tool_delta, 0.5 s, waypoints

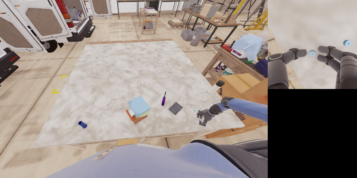R 688 946 332, 0 100 0, 30 0 95, 30, tips 0 -27 159, 15 25 160, -15 26 160. Base. Head -4 51. Camera 959, -1 78 62, 100 1 0

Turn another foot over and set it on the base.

R500499513500500500500t500500500i500500500m500500500 B500500500
